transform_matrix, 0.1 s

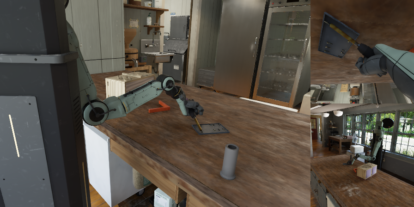R 370 -595 69, 21 -97 -9, 31 15 -94, 0, tips 44 76 123, 27 49 78, 7 48 78, -14 45 71. Base. Camera -622 -312 425, 95 -3 -32, -3 -100 2
matrix: -0.929 0.307 0.208 0.370 -0.168 0.153 -0.974 -0.595 -0.331 -0.939 -0.091 0.069; gripper: 0.000; thumb: 0.044 0.076 0.123; index: 0.027 0.049 0.078; middle: 0.007 0.048 0.078; ring: -0.014 0.045 0.071
base: 0.000 0.000 0.000

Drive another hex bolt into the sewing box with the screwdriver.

matrix: -0.929 0.305 0.208 0.369 -0.166 0.158 -0.973 -0.595 -0.330 -0.939 -0.097 0.068; thumb: 0.043 0.078 0.122; index: 0.028 0.055 0.070; middle: 0.006 0.055 0.071; ring: -0.013 0.052 0.065
